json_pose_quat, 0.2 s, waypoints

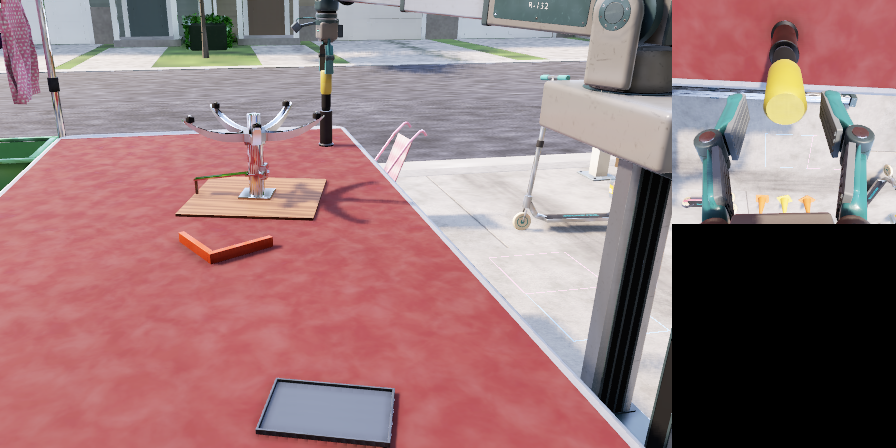R 437 -879 236, 2 1 -100, 7 -100 -1, 56. Base. Camera 782 954 456, -19 -91 -36, -98 20 0
{"arm": {"position": [0.437, -0.879, 0.236], "rotation": [0.004, -0.999, -0.035, -0.008], "gripper": 0.056}, "base": [0.000, 0.000, 0.000]}

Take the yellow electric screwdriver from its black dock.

{"arm": {"position": [0.438, -0.879, 0.208]}}
